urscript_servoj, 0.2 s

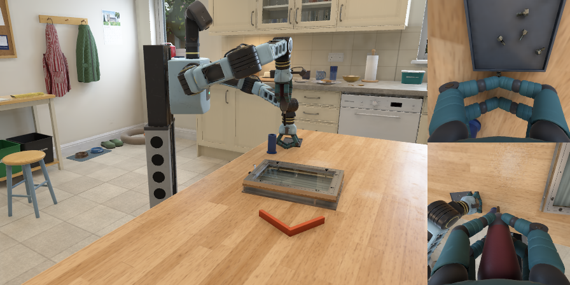R joints 112 49 -93 112 -72 84 -5, 446 -126 273, 12 21 -97, -36 -90 -24, 7, tips 19 -12 129, 19 12 129, -19 11 128, -19 -12 129. L joints 74 18 -95 77 77 -77 -137, 503 53 -6, 0 0 -100, 96 -30 0, 0, tips 19 5 108, 19 -5 108, -19 -6 109, -19 5 108. Torso joints 635. Base. Camera 198 -1501 485, -4 96 -28, 100 3 -1
servoj([1.9628, 0.8613, -1.6214, 1.9474, -1.2592, 1.4643, -0.0855]) # right
rq_move(238) # right
set_thumb([0.019, -0.012, 0.129]) # right
set_index([0.019, 0.012, 0.129]) # right
set_middle([-0.019, 0.011, 0.128]) # right
set_ring([-0.019, -0.012, 0.129]) # right
servoj([1.2950, 0.3213, -1.6497, 1.3365, 1.3480, -1.3472, -2.3942]) # left
rq_move(255) # left
set_thumb([0.019, 0.005, 0.108]) # left
set_index([0.019, -0.005, 0.108]) # left
set_middle([-0.019, -0.006, 0.109]) # left
set_ring([-0.019, 0.005, 0.108]) # left
set_torso([0.635])
set_base([0.000, 0.000, 0.0000])

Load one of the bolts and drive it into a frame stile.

servoj([1.9645, 0.8610, -1.6201, 1.9469, -1.2576, 1.4662, -0.0851]) # right
rq_move(255) # right
set_thumb([0.017, -0.002, 0.125]) # right
set_index([0.022, -0.008, 0.118]) # right
set_middle([-0.016, -0.007, 0.118]) # right
set_ring([-0.016, 0.007, 0.119]) # right
servoj([1.2954, 0.3269, -1.6478, 1.3320, 1.3541, -1.3530, -2.4051]) # left
rq_move(254) # left
set_thumb([0.019, 0.000, 0.104]) # left
set_index([0.019, 0.002, 0.103]) # left
set_middle([-0.019, 0.002, 0.103]) # left
set_ring([-0.019, -0.003, 0.102]) # left
set_base([0.000, 0.000, -0.0002])
